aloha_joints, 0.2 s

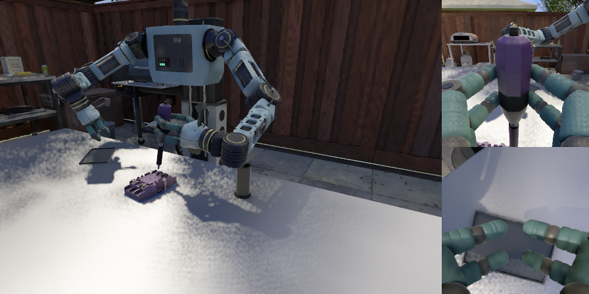R joints 51 34 -62 93 84 -96 -3, 409 -95 68, -35 25 -90, 58 82 0, 14, tips 19 -15 109, 19 15 109, -19 15 109, -19 -15 109. L joints 22 45 -20 65 147 -96 -10, 466 251 187, 0 -99 16, -100 0 -1, 27, tips 19 20 130, 19 -23 131, -19 -23 131, -19 20 130. Torso joints 670. Base. Camera 998 734 375, -82 -47 -34, -50 87 1
[0.384, 0.786, -0.356, 1.131, 2.574, -1.676, -0.166, 0.24, 0.019, 0.020, 0.130, 0.019, -0.023, 0.131, -0.019, -0.023, 0.131, -0.019, 0.020, 0.130, 0.895, 0.586, -1.082, 1.616, 1.468, -1.681, -0.046, 0.12, 0.019, -0.015, 0.109, 0.019, 0.015, 0.109, -0.019, 0.015, 0.109, -0.019, -0.015, 0.109, 0.670, 0.000, 0.000, 0.000]

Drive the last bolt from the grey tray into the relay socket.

[0.376, 0.771, -0.361, 1.129, 2.564, -1.669, -0.180, 0.11, 0.019, -0.004, 0.119, 0.018, 0.016, 0.109, -0.020, 0.016, 0.108, -0.020, -0.017, 0.108, 0.895, 0.587, -1.082, 1.616, 1.468, -1.681, -0.045, 0.12, 0.019, -0.014, 0.109, 0.019, 0.015, 0.109, -0.019, 0.015, 0.109, -0.019, -0.015, 0.109, 0.670, 0.000, 0.000, 0.000]
